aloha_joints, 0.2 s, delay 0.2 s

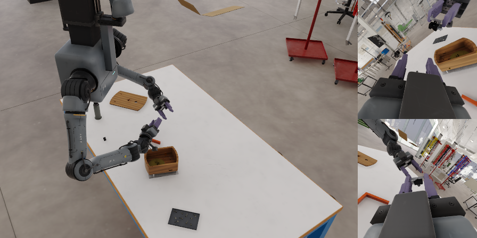R joints 8 40 -57 109 -17 22 -19, 314 54 1043, 16 99 4, 73 -14 67, 34. L joints -32 27 6 109 -45 25 -38, 348 183 1004, 60 -80 -5, -57 -37 -74, 51. Torso joints 569. Base. Camera 693 -1348 2277, -14 76 -64, 98 20 3
[-0.559, 0.472, 0.108, 1.905, -0.789, 0.429, -0.668, 0.54, 0.142, 0.692, -1.001, 1.903, -0.293, 0.377, -0.335, 0.36, 0.569, 0.000, 0.000, 0.000]

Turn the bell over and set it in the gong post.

[-0.507, 0.656, -0.021, 1.778, -0.908, 0.700, -1.050, 0.54, 0.390, 0.623, -1.163, 1.753, -0.481, 0.464, -0.640, 0.26, 0.569, 0.000, 0.000, 0.000]
